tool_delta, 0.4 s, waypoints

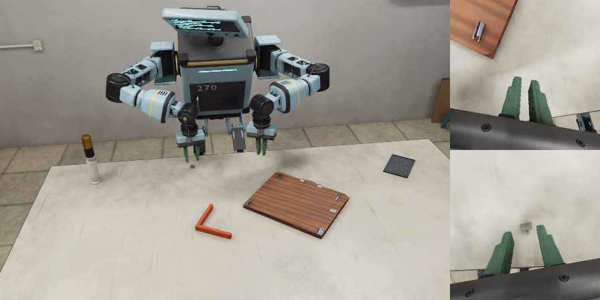R -166 943 1487, 0 100 0, -97 0 -25, 34. L 121 898 1454, 1 100 1, -94 0 34, 12. Base. Camera 995, -2 52 85, 100 3 0

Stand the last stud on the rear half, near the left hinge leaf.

R503500533500500500500 L501500501500500500500 B500499500
